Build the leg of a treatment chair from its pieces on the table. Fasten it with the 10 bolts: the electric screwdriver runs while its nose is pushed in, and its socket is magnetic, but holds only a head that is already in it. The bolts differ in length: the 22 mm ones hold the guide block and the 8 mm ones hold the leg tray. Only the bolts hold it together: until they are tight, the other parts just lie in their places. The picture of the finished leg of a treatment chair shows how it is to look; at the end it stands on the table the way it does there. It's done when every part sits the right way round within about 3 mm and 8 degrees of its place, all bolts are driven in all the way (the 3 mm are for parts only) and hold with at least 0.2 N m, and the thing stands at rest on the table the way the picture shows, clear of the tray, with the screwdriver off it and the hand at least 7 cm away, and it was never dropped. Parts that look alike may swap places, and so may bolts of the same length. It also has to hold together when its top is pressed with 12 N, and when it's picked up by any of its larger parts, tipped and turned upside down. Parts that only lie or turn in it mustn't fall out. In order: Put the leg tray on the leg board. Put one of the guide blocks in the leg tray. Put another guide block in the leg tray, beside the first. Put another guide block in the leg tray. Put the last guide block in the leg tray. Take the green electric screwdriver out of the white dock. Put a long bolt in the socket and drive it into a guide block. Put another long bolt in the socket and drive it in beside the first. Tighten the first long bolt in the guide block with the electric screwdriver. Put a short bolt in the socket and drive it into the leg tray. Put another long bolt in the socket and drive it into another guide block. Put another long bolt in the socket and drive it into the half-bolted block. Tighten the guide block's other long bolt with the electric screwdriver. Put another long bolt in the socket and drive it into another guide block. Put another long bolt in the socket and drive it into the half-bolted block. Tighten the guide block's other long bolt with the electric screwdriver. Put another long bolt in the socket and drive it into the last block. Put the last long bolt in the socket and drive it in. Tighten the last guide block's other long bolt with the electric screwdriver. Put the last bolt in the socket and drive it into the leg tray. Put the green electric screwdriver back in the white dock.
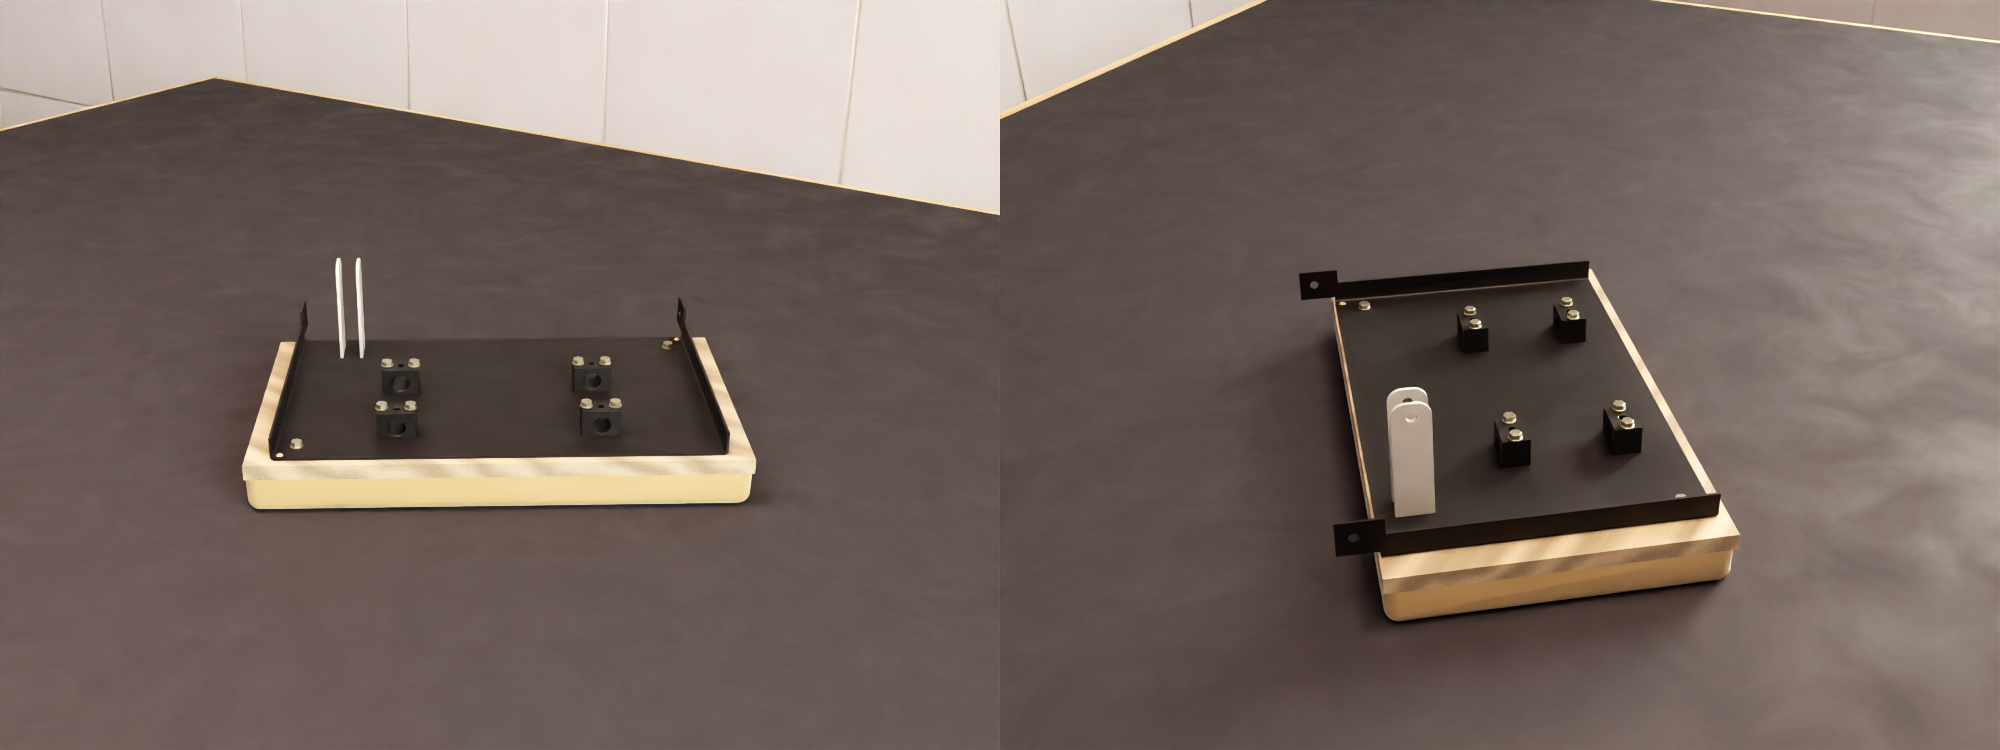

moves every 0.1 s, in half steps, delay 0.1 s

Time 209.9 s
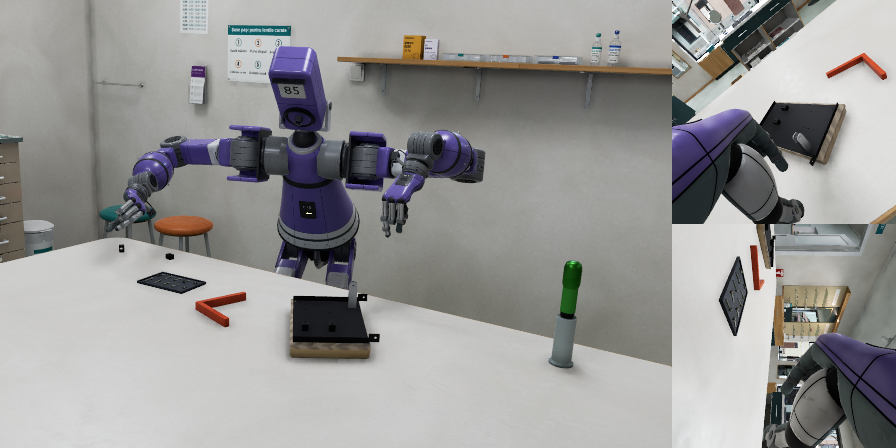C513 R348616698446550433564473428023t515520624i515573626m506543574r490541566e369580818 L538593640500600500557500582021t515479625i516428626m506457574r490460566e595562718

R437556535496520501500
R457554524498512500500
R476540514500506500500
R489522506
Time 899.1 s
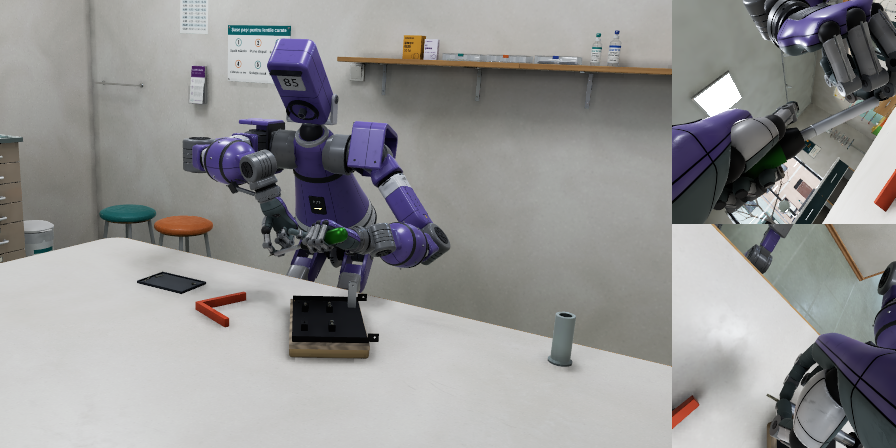C513 R468613640498581441563547562000t519538606i520555607m507545563r490543556e409563706 L486606617443547432558581508000t566405579i521469572m505472560r490475554e570619708

Ri499508500m500500506r500499505
Ri499503500m499500506r500499506
Rt499499500i499499500m499500505r500499505
R498500502m500499504r500499504
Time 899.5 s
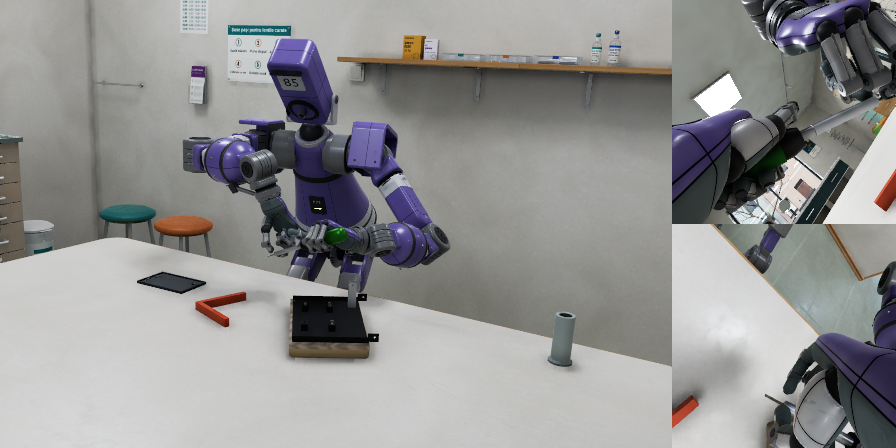C513 R468613640498581441563547562006t518533606i518564607m506544571r490541563e409563706 L486606617444547432558581507000t566405579i521469572m505472560r490475554e570619708

R497498505m500500502
R495494507m500500502
R495490509m500500501
R498488511
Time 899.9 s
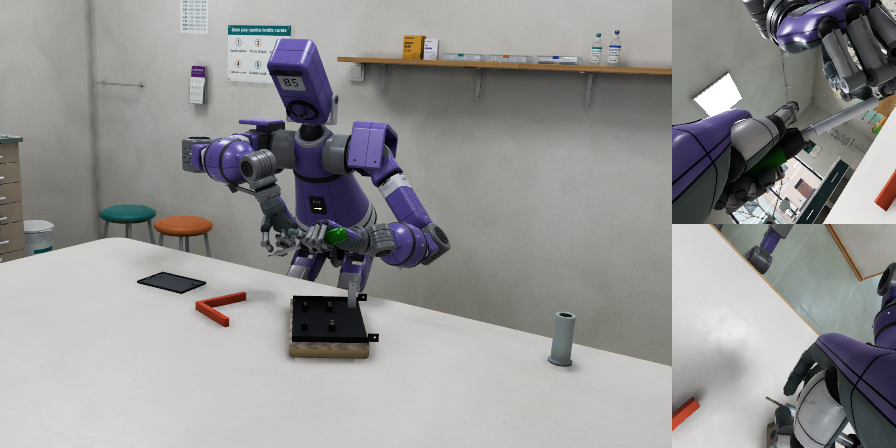C513 R467613641498581441563547562006t518532606i518562607m506544574r490540566e408563707 L486606617444546432558581507000t566405579i521469572m505472560r490475554e570619708

R499490508
hold
R500498502
hold
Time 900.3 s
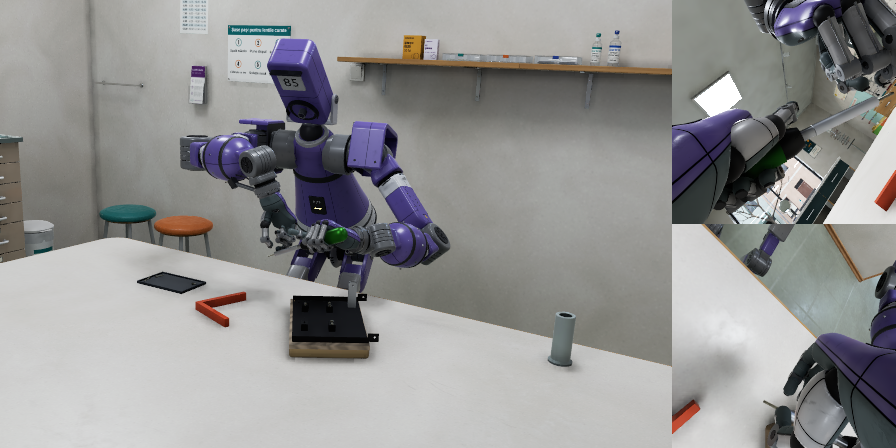C513 R467611643498581441563547562006t518532606i518562607m506544574r490540566e407562707 L486606617444546432558581507000t566405579i521469572m505472560r490475554e570619708

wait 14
R496498501 L502498500
R492494501502504500500 L506494497
R478490504506514499500t500501500 L513482492499500496500
R459486507512528498500t500503499i500497499m500500499r500500499 L522462484494498489500e531458479
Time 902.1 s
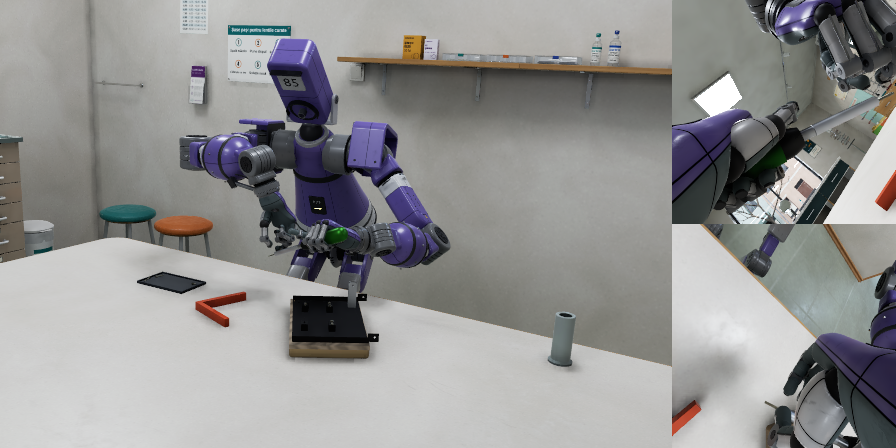C513 R466610643497581442565546561006t518532606i518562607m506544574r490540566e406561708 L487605616444546432558581507000t566405579i521469572m505472560r490475554e571618707

R433486511518542497500t501505498i501495498m500500497r500500497 L526442475488496476500
R415492514522550496500t501506498i501495498m500500497e454490526 L525426465481494459500
R401500513521552494500m500500497r500500497 L519424458474492446500
R396508512521552490500t499497502i499502502m500500502r500500503 L512436453471490436500
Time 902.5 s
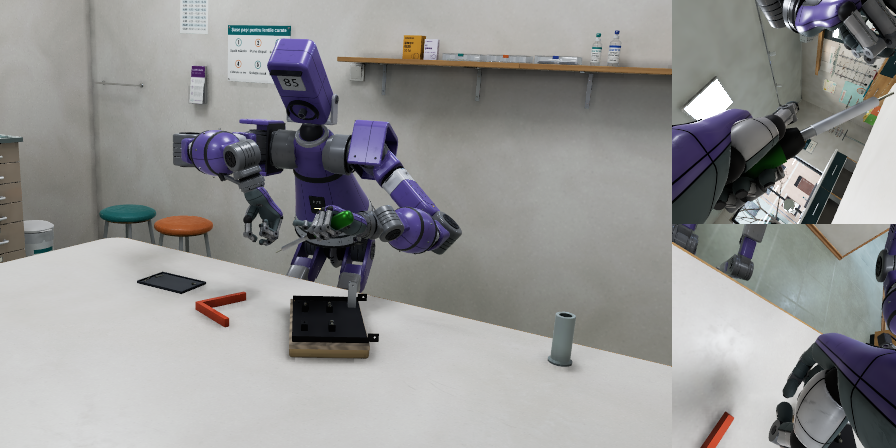C513 R451609646483588456582538544000t518538604i519558606m506544571r490540563e397560713 L492593610456549425574568501000t566405579i521469572m505472560r490475554e578602697

R397512514520552488500t499495502i499503502m500500502e446508538 L502458451470490434500
R395512514520550486500m500500502 L492476451470490432500
R393512514516550487500m500500502 L484498456472490432500
R393518514516548485500 L479518461475490435500
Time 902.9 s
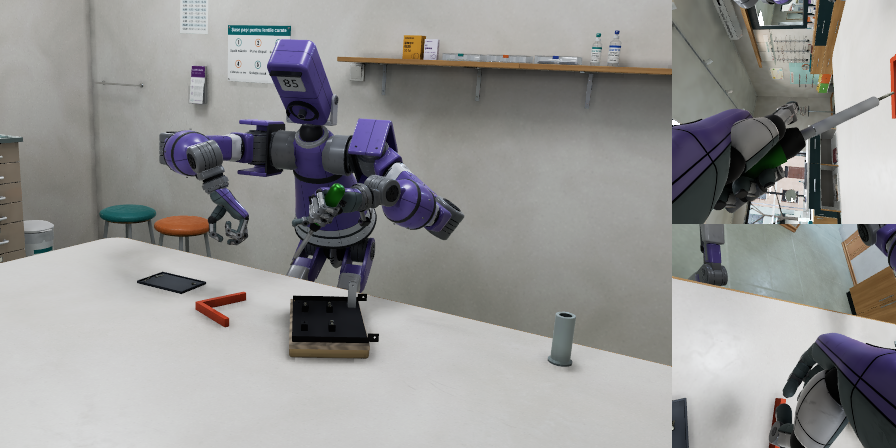C513 R430611649479595475595525516003t517534606i518560608m506544573r490540566e386562721 L493586599484544412596527496000t566405579i521469572m505472560r490475554e572594687

R393520516513548484500e453514547 L476532468480492445500
R393524516513548484500 L480540477487494460500
R394526518511548484500 L485538486492498475500
R397532517509548482500 L493528495
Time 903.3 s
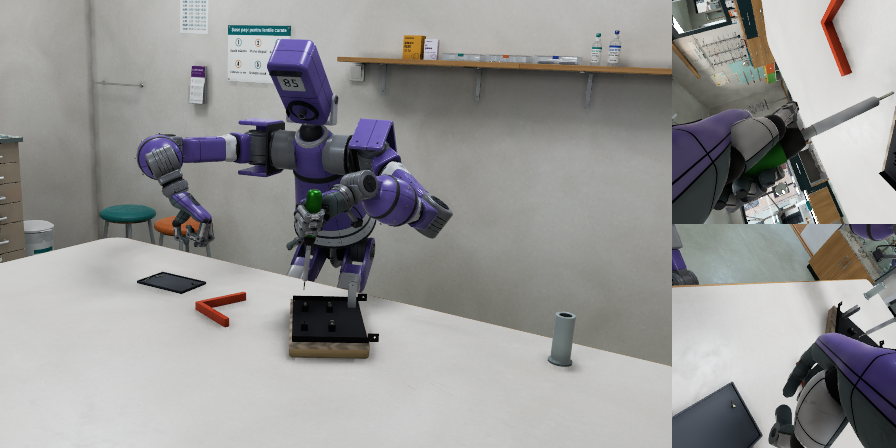C513 R408615654484598491598514484003t517533606i518560608m506543574r490540566e377566731 L490592593503534406600493500000t566405579i521469572m505472560r490475554e564595683

R401536517505546483500e469522546 L498512498500500498500
R407546516505542483500
R420552516504538485500
R439558512502528489500
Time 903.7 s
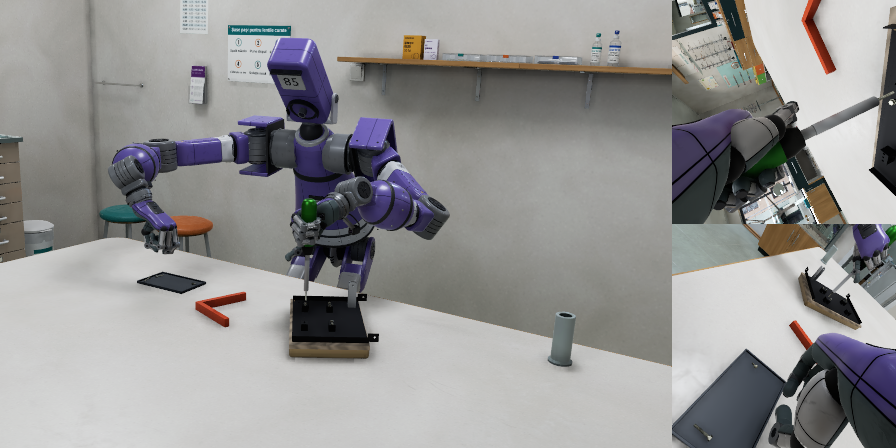C513 R389624658496600499589503455003t517533606i518560608m506543574r490540566e372572739 L489594592503533406600490500000t566405579i521469572m505472560r490475554e564595683

R463546506501516494500 L500500500
R480534503
R494520501
hold
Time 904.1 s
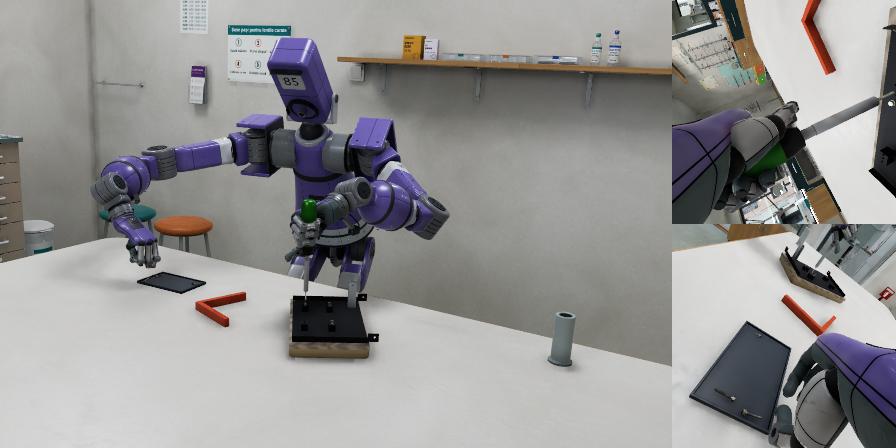C513 R382632659500600500584500446003t517533606i518560608m506543574r490540566e372576740 L489594592503533406600490500000t566405579i521469572m505472560r490475554e564595683

hold
hold
hold
hold
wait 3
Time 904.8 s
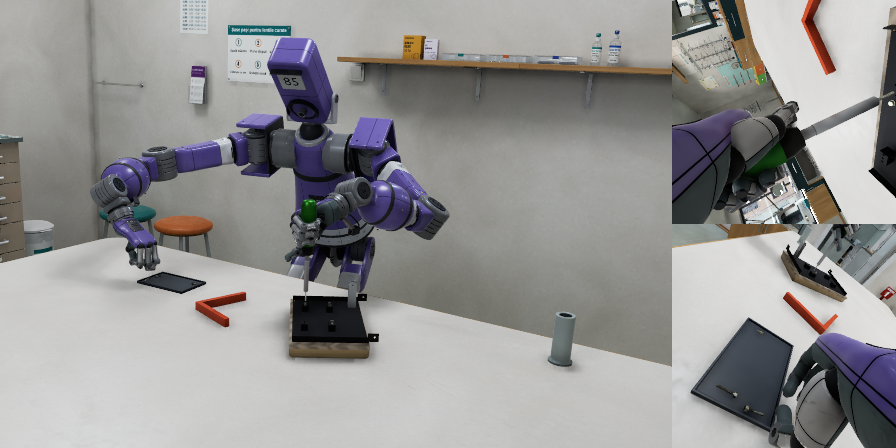C513 R382633659500600500584500446003t517533606i518560608m506543574r490540566e372576740 L489594592503533406600490500000t566405579i521469572m505472560r490475554e564595683

hold
hold
hold
hold
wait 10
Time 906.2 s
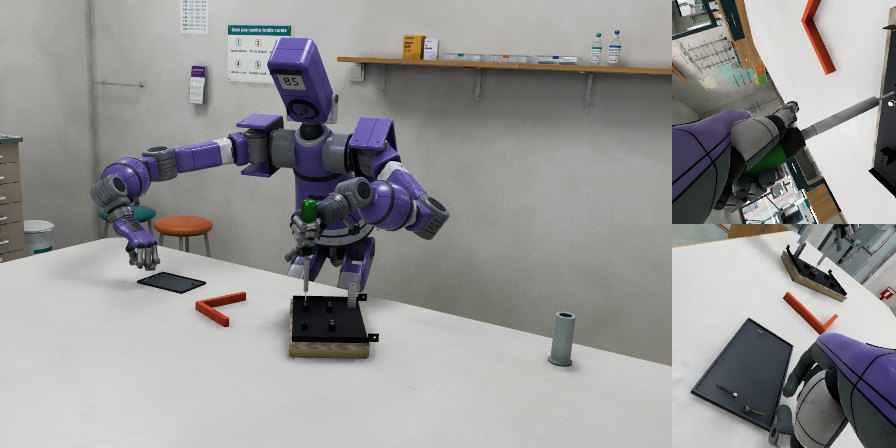C513 R382633659500600500584500446003t517533606i518560608m506543574r490540566e372576740 L489594592503533406600490500000t566405579i521469572m505472560r490475554e564595683

hold
hold
hold
hold
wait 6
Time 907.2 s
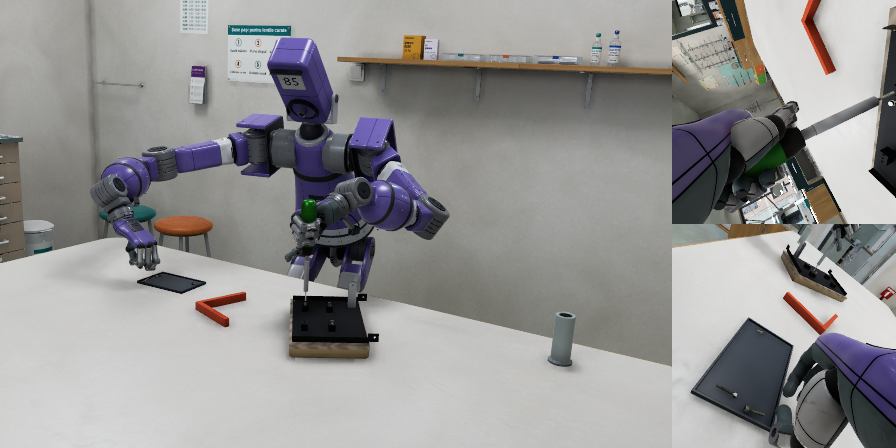C513 R382633659500600500584500446003t517533606i518560608m506543574r490540566e372576740 L489594592503533406600490500000t566405579i521469572m505472560r490475554e564595683

hold
hold
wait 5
L502502502
L503504504
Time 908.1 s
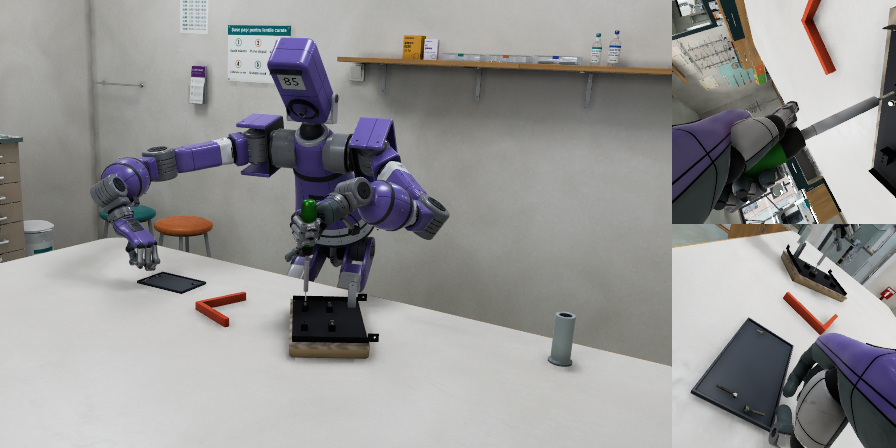C513 R382633659500600500584500446003t517533606i518560608m506543574r490540566e372576740 L489595592503533406600490500000t566405579i521469572m505472560r490475554e564595684

L503506504
L500506502
L500506500
L500506500
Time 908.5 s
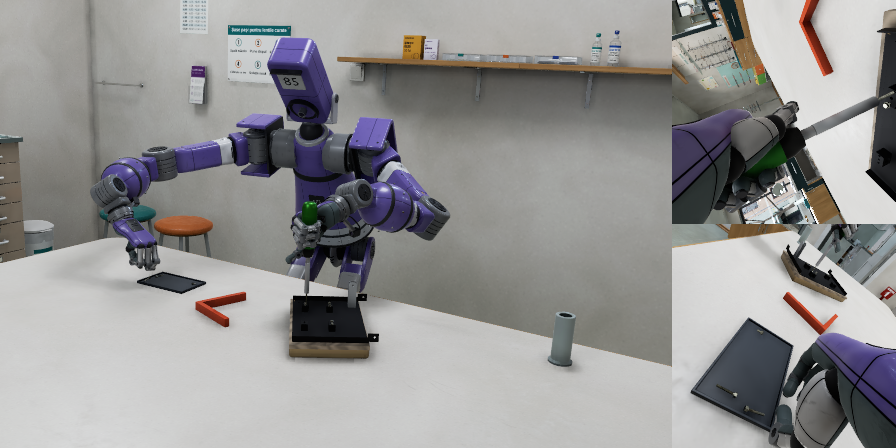C513 R382633659500600500584500446003t517533606i518560608m506543574r490540566e372576740 L490596593503533406600490500000t566405579i521469572m505472560r490475554e564595684

L498508502
L498508502
L496506501
L496506501
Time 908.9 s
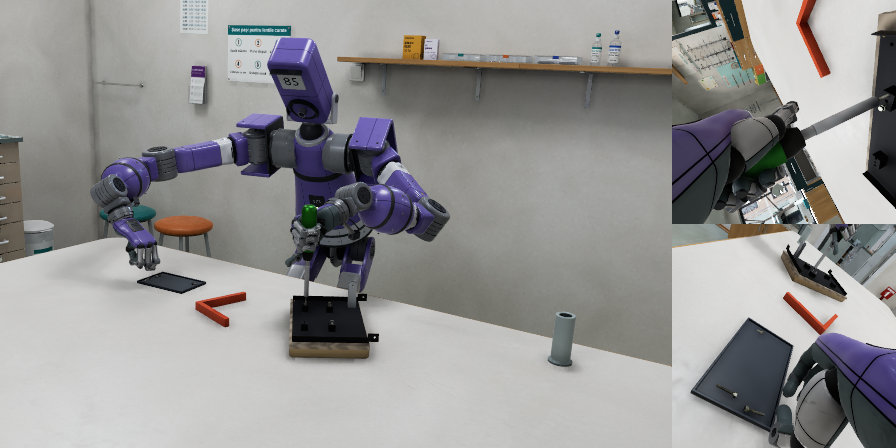C513 R382633659500600500584500446003t517533606i518560608m506543574r490540566e372576740 L489598593503533406600490500000t566405579i521469572m505472560r490475554e564596684

L496508503
L500508502
L500506502
L500506500
